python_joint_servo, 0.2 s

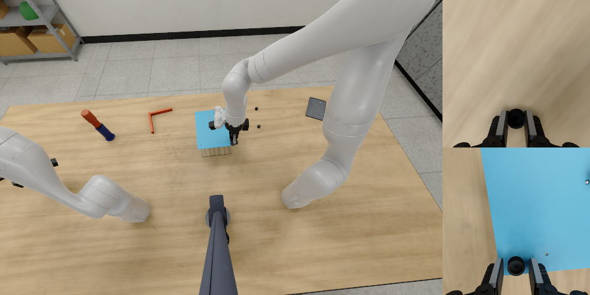R joints 29 20 -21 120 11 42 30, 300 -89 141, 0 0 -100, 100 -7 0, 26. L joints -58 40 16 113 -21 30 143, 207 718 28, 0 0 -100, -81 -59 0, 17. Camera -96 -5 807, 47 -4 -88, -8 -100 0
right.servo_j([0.501, 0.350, -0.362, 2.087, 0.184, 0.737, 0.523])
right.gripper.move(0.026)
left.servo_j([-1.012, 0.692, 0.284, 1.969, -0.361, 0.530, 2.490])
left.gripper.move(0.017)

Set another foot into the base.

right.servo_j([0.498, 0.344, -0.364, 2.083, 0.180, 0.747, 0.527])
left.servo_j([-1.010, 0.685, 0.287, 1.970, -0.358, 0.536, 2.488])
left.gripper.move(0.010)
